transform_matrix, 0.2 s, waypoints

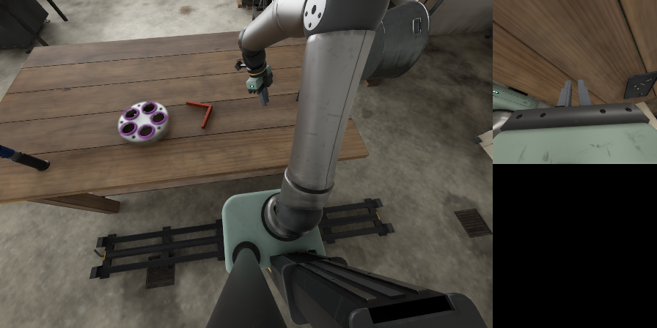R 497 -4 107, -22 -27 -94, 78 -62 -1, 12. Base. Camera -8 142 632, 40 -5 -92, -13 -99 0
matrix: 0.582 0.783 -0.221 0.497 0.736 -0.623 -0.266 -0.004 -0.346 -0.008 -0.938 0.107; gripper: 0.012
base: 0.000 0.000 0.000

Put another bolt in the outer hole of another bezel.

matrix: 0.592 0.754 -0.283 0.502 0.682 -0.657 -0.322 -0.052 -0.428 -0.003 -0.904 0.105
